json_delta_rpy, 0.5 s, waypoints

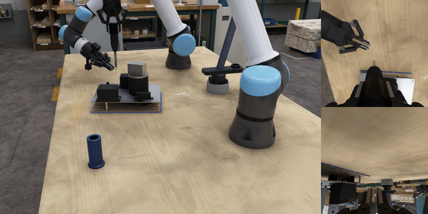R 470 -239 83, -68 53 -50, -62 -78 3, 8. L 441 -163 278, -1 -2 -100, -98 17 1, 34. Camera 562 1199 510, -22 -88 -41, -97 24 0

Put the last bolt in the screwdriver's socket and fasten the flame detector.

{"right": {"position": {"x": 6.3, "y": -105.2, "z": -1.6}, "rotation": {"roll": -13.4, "pitch": -8.3, "yaw": -10.4}, "grip": 0.11}, "left": {"position": {"x": 11.0, "y": 96.3, "z": 1.7}, "rotation": {"roll": 0.0, "pitch": -0.1, "yaw": 0.5}, "grip": 0.28}}
